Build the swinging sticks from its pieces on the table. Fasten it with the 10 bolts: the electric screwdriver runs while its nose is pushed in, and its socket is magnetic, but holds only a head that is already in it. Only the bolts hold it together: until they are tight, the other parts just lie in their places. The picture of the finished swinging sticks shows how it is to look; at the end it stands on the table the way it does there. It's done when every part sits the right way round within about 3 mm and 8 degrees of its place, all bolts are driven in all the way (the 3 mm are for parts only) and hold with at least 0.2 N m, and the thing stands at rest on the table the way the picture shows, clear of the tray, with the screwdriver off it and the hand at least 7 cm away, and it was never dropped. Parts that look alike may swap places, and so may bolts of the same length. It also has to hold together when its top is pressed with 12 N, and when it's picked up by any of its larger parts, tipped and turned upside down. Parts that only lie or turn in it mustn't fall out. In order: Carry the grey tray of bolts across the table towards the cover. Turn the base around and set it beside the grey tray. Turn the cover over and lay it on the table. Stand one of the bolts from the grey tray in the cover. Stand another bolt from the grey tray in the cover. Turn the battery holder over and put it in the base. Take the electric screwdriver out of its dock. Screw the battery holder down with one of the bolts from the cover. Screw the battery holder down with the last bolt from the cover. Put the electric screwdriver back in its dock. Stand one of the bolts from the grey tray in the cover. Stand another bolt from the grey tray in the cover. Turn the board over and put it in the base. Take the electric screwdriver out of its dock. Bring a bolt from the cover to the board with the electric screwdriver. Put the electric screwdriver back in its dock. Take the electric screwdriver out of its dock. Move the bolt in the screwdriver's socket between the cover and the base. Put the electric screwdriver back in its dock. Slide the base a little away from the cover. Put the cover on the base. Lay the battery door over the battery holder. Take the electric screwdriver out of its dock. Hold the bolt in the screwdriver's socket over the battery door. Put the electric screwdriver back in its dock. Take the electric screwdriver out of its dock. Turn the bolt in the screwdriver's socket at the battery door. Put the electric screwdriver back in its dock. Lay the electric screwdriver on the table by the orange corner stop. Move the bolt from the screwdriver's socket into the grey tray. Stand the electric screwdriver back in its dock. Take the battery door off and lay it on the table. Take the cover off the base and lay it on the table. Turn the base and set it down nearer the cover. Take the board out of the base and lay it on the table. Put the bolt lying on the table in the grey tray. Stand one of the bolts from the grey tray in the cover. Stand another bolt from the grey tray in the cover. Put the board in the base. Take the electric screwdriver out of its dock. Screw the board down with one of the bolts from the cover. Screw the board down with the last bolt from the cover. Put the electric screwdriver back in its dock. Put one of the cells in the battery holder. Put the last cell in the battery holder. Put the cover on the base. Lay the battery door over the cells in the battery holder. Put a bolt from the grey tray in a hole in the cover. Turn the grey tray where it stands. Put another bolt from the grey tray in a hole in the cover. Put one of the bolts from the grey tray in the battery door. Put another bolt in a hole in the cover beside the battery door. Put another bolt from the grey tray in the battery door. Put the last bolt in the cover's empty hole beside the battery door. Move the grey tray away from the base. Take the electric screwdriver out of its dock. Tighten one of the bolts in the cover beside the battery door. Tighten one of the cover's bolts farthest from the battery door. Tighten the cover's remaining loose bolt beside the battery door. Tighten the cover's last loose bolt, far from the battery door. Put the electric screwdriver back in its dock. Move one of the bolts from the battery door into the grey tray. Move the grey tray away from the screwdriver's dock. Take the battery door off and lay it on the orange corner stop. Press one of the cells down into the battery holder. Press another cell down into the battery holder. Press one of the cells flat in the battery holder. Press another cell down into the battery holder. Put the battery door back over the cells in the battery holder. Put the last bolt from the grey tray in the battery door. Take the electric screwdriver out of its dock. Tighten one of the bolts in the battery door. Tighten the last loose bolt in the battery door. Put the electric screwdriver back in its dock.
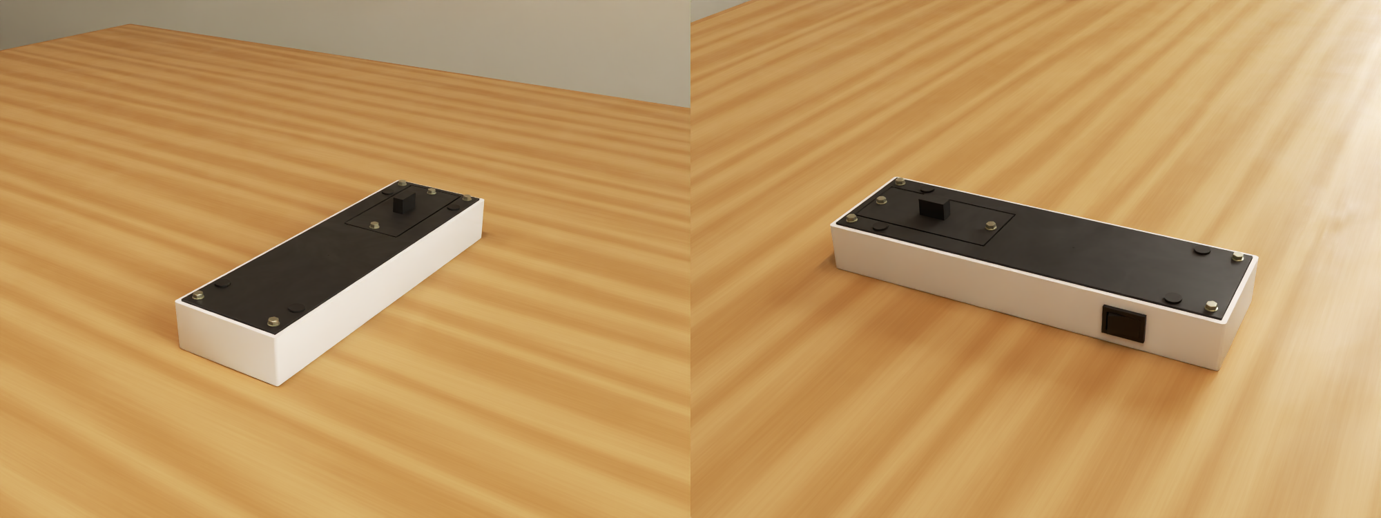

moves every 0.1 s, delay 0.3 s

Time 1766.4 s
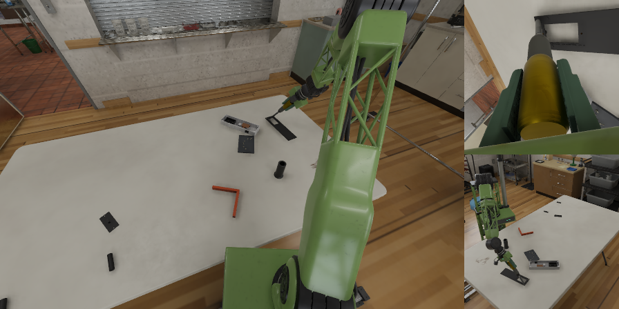C548 R578652490460582541541556428034e582517385 E502548

R492493514490500494500
R492492515490500494500
R492491515489500494500
R492492515489500494500
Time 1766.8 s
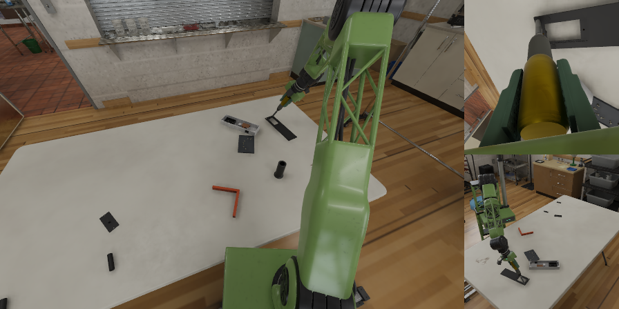C548 R575649495466590528544542421034e577520388 E502548

R492493514490500494500
R494493512492500495500
R495493511493500495500
R496491509493500496500
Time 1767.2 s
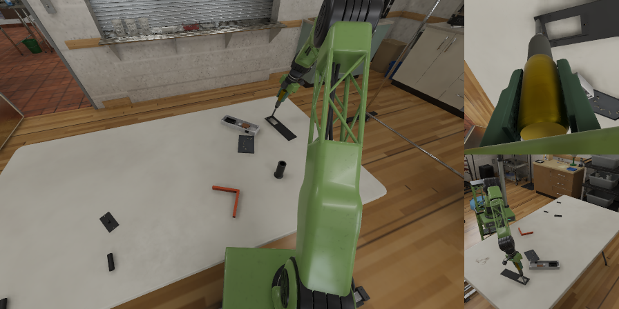C548 R572646501475596512548523415034e571526395 E502548

R495490507494500497500
R496488506495500497500
R497487505496500497500
R498489503497500499500
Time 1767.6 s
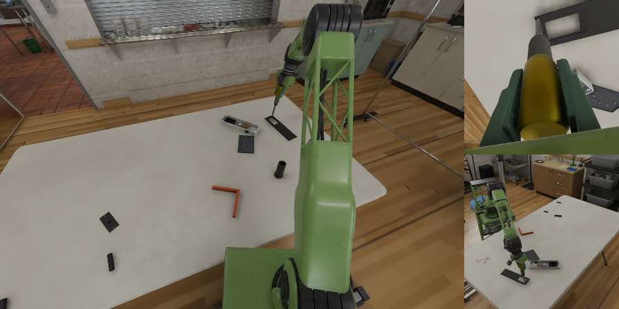C548 R569643506482598499549508413034e567533401 E502548

R499491501499500500500
R500494500
hold
hold
